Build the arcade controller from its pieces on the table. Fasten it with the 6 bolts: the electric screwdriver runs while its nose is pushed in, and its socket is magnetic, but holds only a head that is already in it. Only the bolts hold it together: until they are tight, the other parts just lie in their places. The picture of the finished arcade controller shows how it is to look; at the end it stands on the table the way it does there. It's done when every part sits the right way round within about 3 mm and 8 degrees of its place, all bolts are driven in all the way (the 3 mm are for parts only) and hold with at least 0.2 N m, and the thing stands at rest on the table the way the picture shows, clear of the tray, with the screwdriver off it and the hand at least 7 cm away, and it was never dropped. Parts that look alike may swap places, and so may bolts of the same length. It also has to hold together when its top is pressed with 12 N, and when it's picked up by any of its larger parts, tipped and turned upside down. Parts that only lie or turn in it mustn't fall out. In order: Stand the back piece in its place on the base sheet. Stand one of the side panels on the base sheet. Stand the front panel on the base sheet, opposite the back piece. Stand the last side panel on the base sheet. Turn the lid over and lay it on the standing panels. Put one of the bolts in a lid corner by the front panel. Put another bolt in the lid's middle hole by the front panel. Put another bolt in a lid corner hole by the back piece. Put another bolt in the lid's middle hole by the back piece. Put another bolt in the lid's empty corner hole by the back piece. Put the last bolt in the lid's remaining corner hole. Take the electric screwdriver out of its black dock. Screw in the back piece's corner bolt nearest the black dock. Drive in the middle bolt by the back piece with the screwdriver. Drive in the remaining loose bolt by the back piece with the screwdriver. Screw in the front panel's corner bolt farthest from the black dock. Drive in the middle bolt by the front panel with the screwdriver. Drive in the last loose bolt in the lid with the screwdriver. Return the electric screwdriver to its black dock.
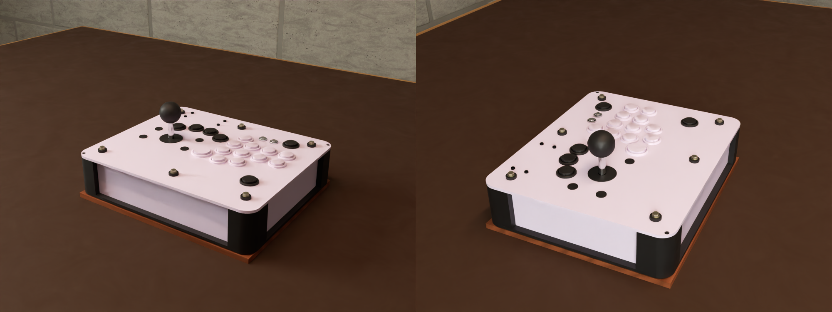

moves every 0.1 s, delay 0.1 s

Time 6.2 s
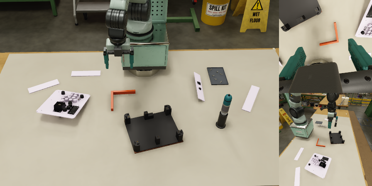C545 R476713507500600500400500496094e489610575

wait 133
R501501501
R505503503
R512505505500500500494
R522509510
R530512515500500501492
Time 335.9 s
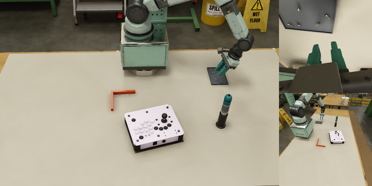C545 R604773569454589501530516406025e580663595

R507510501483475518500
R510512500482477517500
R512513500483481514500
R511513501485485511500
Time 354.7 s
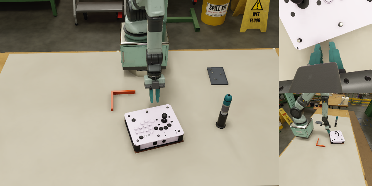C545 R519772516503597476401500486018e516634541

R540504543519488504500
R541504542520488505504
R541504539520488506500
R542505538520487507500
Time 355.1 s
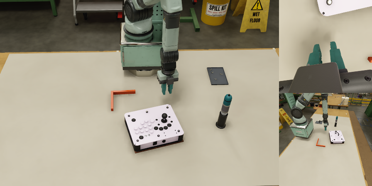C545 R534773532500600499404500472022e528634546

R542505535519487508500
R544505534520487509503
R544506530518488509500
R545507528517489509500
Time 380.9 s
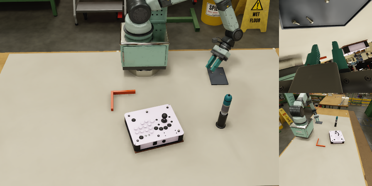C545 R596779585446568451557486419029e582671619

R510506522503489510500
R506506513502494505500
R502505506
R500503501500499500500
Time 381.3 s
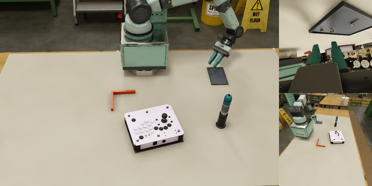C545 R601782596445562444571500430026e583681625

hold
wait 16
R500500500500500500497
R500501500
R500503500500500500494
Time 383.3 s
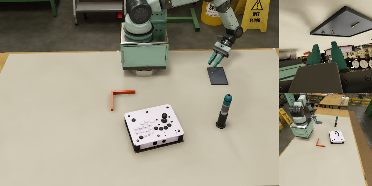C545 R601782596445562444572500430026e583681625

R500505500
R500506500
R500506500
R500505499500500500495
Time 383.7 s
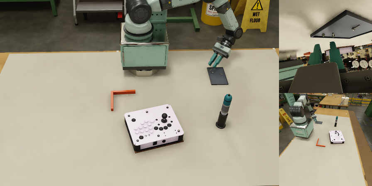C545 R601784596445562444572500430020e583683625

R500505499
R499505500500500500497
R499505500
R499505500
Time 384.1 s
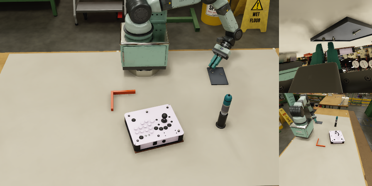C545 R600786596445562444572500430012e584685625

R500504500
R500503500
R500502501
R500503501
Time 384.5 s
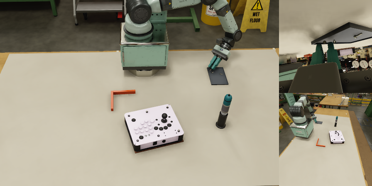C545 R600788596445562444572500430012e584686625

R500503501
R500502500
R500502500
R501502500
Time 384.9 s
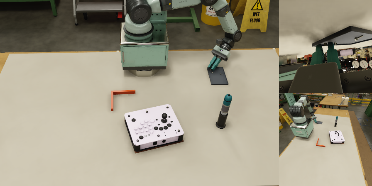C545 R600789596445562444572500430012e584687625

R500500500
hold
hold
hold
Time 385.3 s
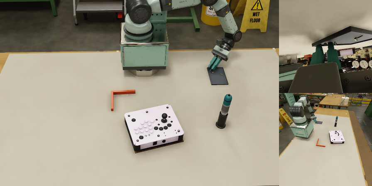C545 R600789596445562444572500430012e584687625

hold
hold
hold
R500500500500500500488
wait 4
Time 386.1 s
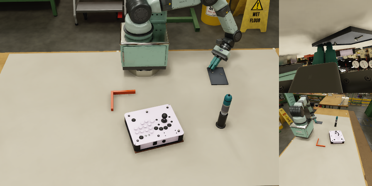C545 R600789596445562444572500430006e584687625

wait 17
R500499500
R500496500
R499492498
R498489493502501500500
R496487485505503500500
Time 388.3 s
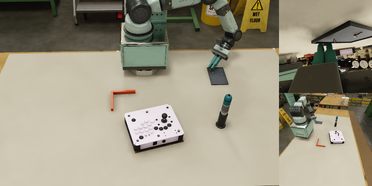C545 R600787596445562444572500430006e584685625

R495485475508505500500
R494486465511506499500
R491489458514506499500
R488491453516507498500
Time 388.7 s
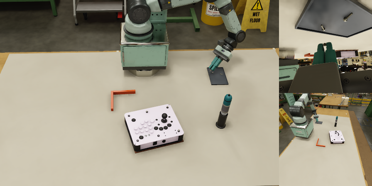C545 R597781582442570459566511426006e584673609

R486491453516507496500
R485491453515507495500
R483491452515507494500
R481493451515507493500
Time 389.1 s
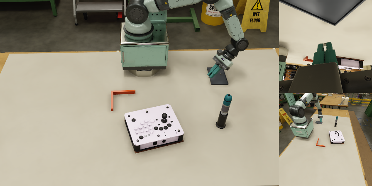C545 R592778565443579478560522423006e580665591

R481493452514506492500
R481493454513505492500
R481493456512505491500e471488455
R480494456510506490500
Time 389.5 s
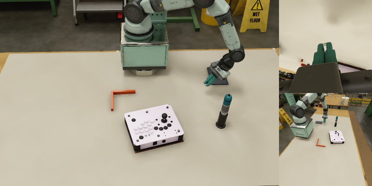C545 R584775545451587499557531424006e570658568

R478495455510505490500
R477495456509505489500
R476495455508505489500
R475495455507504488500
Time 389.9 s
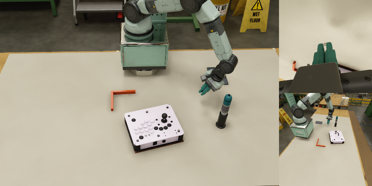C545 R575772527466593515556533424006e556655550

R474494455506504488500
R473494457505504488500
R470494457505505487500
R468495459504504487500
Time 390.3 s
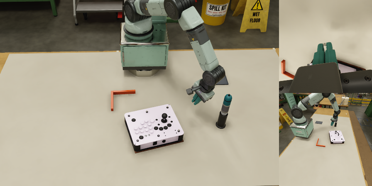C545 R563770507486596526557529423006e533654533

R465495458502504487500
R466495460501504488500
R465495460501504488500
R466495463501504488500
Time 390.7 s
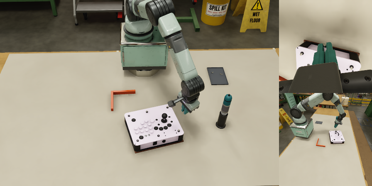C545 R550768492502596528557522421006e518656526

R464495463499504488500
R463496464498504488500
R461497464498504488500
R463499468498503489500
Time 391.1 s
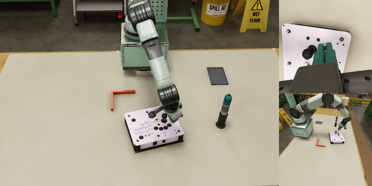C545 R535766477520594527556512418006e500660521

R463502471497503491500e469517495
R469505477497503492500
R475508483498503494500
R485508489
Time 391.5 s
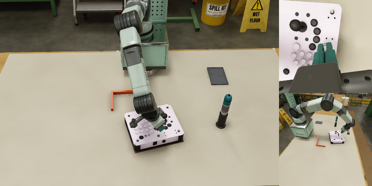C545 R520767465534591522553501415006e484669518

R492508495499500499500
R497506498
hold
hold
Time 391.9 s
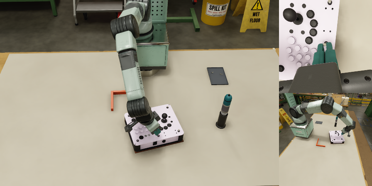C545 R518770463535591522553500415006e483671517

hold
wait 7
R500501500
R500503500
R500505500
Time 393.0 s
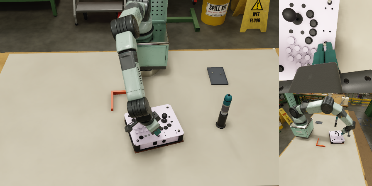C545 R518770463535591521553500415006e483671517

R500505501
R500505501
R501505500
R501506500
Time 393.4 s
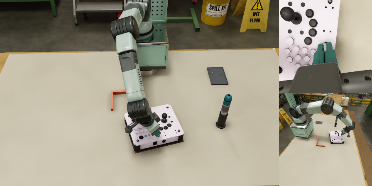C545 R518772464535591521553500415006e483673517

R500505500
R500505500
R500503500
R500503500
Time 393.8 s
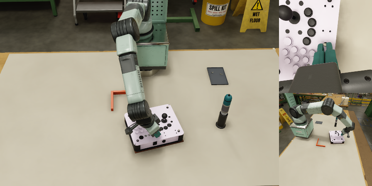C545 R518774464535591522553500415006e483674516

R499502500
R499503500
R500503500
R500503500
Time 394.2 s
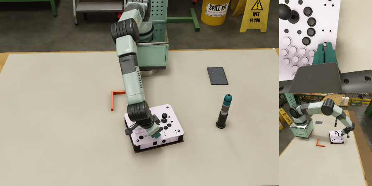C545 R518775464535591521553500415006e483675516

R500503500
hold
hold
R501501500
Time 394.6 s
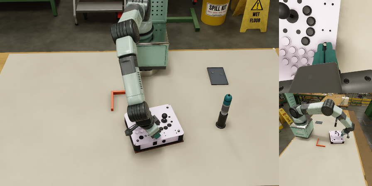C545 R518776463535591521553500415006e483676516

hold
hold
R500500501500500500514
R500500501500500500508
hold
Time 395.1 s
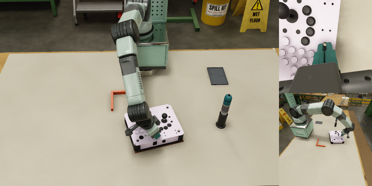C545 R518776463534591521553500415006e483676516

hold
hold
hold
hold
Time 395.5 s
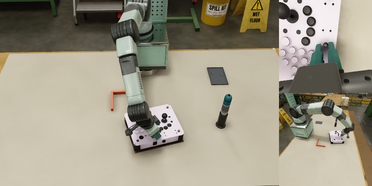C545 R518776464535591521553500415014e483676516

hold
hold
hold
hold
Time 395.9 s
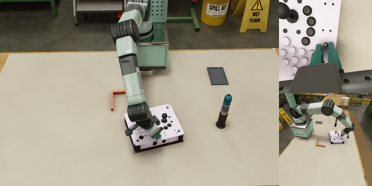C545 R518776464535591521553500415014e483676516

hold
hold
hold
hold
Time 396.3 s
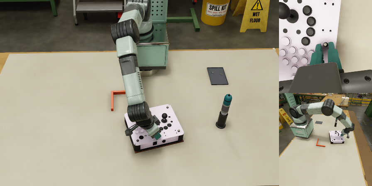C545 R518776464535591521553500415014e483676516

hold
hold
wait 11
R500498500
R500495500
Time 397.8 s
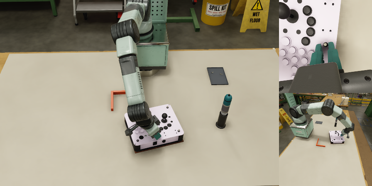C545 R518776464535591521553500415014e483676516

R502490501500501500500
R504486504500503501500
R509482510499505502500
R514480516498508503504
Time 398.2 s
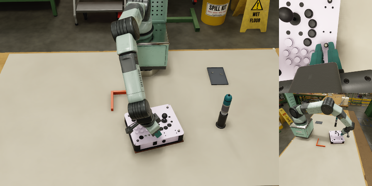C545 R519773464535591521551500414014e483672517

R521477523498512505500
R526476529498515506500
R529477533498516508500
R529480535498518508500
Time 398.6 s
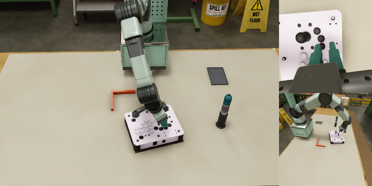C545 R528763475530595511534500406018e491650526

R530482536498519509500
R530483537499520509500
R530485539499520510500
R528488541500522511500
